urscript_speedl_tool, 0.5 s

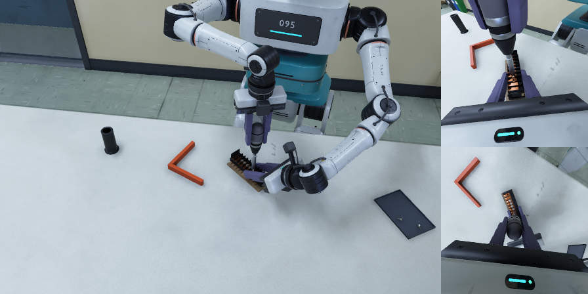R 102 796 839, -1 100 0, 98 1 18, 35. L 103 932 839, -52 57 63, 77 -1 64, 38. Base. Camera 961, 0 70 71, 100 0 0

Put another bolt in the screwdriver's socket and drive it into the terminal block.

speedl(in_tool([0.007, -0.006, 0.002, 0.00, 0.00, 0.00]), a=5) # right
rq_move(204) # right
speedl(in_tool([0.000, 0.000, 0.000, 0.00, 0.00, 0.00]), a=5) # left
rq_move(199) # left
set_base([0.000, 0.000, 0.000])
